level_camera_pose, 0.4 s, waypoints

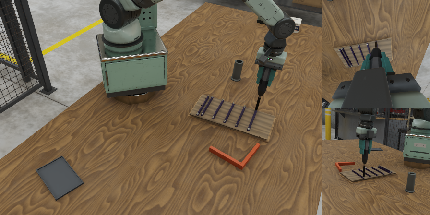R 393 642 920, 0 100 0, 89 0 -45, 30. Camera 809, 1 65 76, 100 -1 0
R598661480500600500589500455030

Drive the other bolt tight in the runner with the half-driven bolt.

R598662480500600500589500455000
